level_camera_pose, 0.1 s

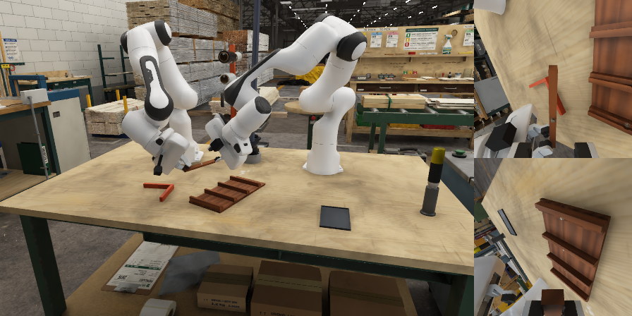R -198 400 1128, 77 63 -12, -50 71 50, 16. L -90 358 1148, -62 70 37, 50 71 -50, 36. Camera 538, -1 31 95, 100 2 0
R450600532577563488450571550016 L477589537438570537550571450036

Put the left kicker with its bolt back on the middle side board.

R450600532577563488450571550000 L477590537
